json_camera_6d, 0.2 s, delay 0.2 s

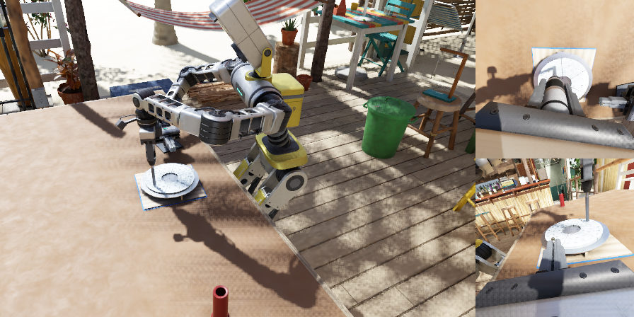R -267 -42 1474, 41 62 -67, -91 20 -37, 2. L -302 -15 1255, -4 83 55, -16 -55 82, 33. Base. Camera 873, 4 -83 -55
{"right": {"position": [-0.267, -0.042, 1.474], "rotation": [0.091, -0.762, -0.641, -0.909, 0.200, -0.366], "gripper": 0.002}, "left": {"position": [-0.302, -0.015, 1.255], "rotation": [-0.987, 0.057, -0.153, -0.159, -0.552, 0.818], "gripper": 0.033}, "base": [0.000, 0.000, 0.000]}

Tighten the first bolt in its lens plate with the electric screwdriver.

{"right": {"position": [-0.267, -0.043, 1.474], "rotation": [0.091, -0.762, -0.641, -0.909, 0.200, -0.366], "gripper": 0.000}, "left": {"position": [-0.302, -0.015, 1.255], "rotation": [-0.987, 0.057, -0.153, -0.159, -0.552, 0.818], "gripper": 0.023}, "base": [0.000, 0.000, 0.000]}
